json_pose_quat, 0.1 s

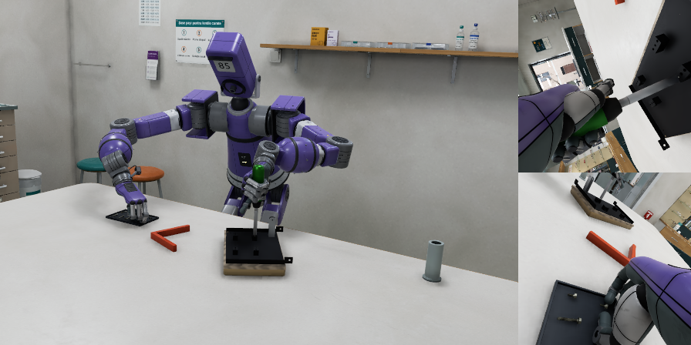R 617 -148 759, 6 10 -99, 48 87 11, 5, tips 17 33 106, 18 63 108, 6 44 74, -10 40 66. L 708 317 921, 59 72 -36, -75 66 9, 0, tips 63 -97 79, 21 -31 73, 5 -28 61, -11 -25 58. Base. Camera 2004 725 1324, -92 -31 -23, -33 94 4
{"right": {"position": [0.617, -0.148, 0.759], "rotation": [0.015, 0.250, 0.967, 0.054], "gripper": 0.005, "thumb": [0.017, 0.033, 0.106], "index": [0.018, 0.063, 0.108], "middle": [0.006, 0.044, 0.074], "ring": [-0.010, 0.040, 0.066]}, "left": {"position": [0.708, 0.317, 0.921], "rotation": [0.499, -0.318, 0.761, 0.267], "gripper": 0.000, "thumb": [0.063, -0.097, 0.079], "index": [0.021, -0.031, 0.073], "middle": [0.005, -0.028, 0.061], "ring": [-0.011, -0.025, 0.058]}, "base": [0.000, 0.000, 0.000]}

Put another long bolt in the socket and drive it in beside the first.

{"right": {"position": [0.615, -0.152, 0.757], "rotation": [0.013, 0.250, 0.967, 0.052], "gripper": 0.007, "thumb": [0.017, 0.031, 0.107], "middle": [0.006, 0.044, 0.075]}, "left": {"position": [0.708, 0.317, 0.918], "rotation": [0.499, -0.317, 0.761, 0.269], "thumb": [0.065, -0.095, 0.080], "index": [0.021, -0.031, 0.067], "middle": [0.005, -0.032, 0.059], "ring": [-0.011, -0.030, 0.053]}}
